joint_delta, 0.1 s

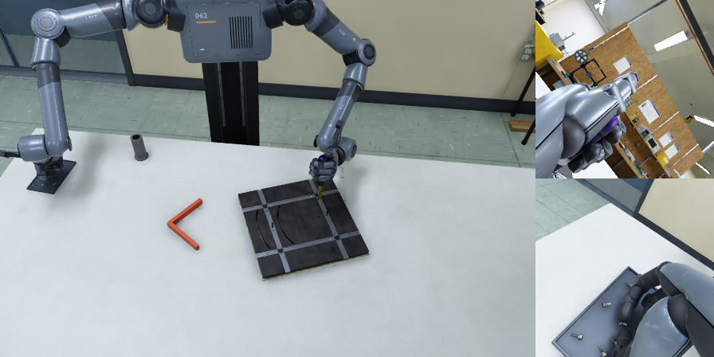R joints 33 89 -71 90 89 -82 -162, 344 -607 19, 12 -21 -97, -99 6 -13, 2, tips 17 33 108, 25 60 109, 6 44 75, -13 41 67. L joints -6 54 -35 103 34 42 96, 513 207 187, 25 -94 24, -93 -30 -20, 0, tips 70 -94 79, 25 -47 84, 6 -36 73, -13 -37 73. Torso joints 656. Base. Camera 1411 43 1087, -69 5 -73, 7 100 0

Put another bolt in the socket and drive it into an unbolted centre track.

R501500500501500499501499t500500500i500500500m500500500r500500499 L497503498500503494504500t498498500i500501498m500499495r500500496 B500500500
